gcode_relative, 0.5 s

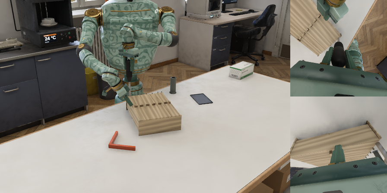R 568 -75 101, -4 51 -86, -100 -9 0, 0. L 444 -62 266, 0 0 -100, -75 -66 0, 35. Base. Camera 2092 -255 834, -90 16 -41, 17 99 0

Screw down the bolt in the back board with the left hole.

T1 G91 G1 X0.0 Y0.0 Z0.0 A0.0 B0.0 C0.0 S0.5
T2 G91 G1 X1.7 Y9.5 Z16.9 A0.0 B0.0 C1.8 S0.3
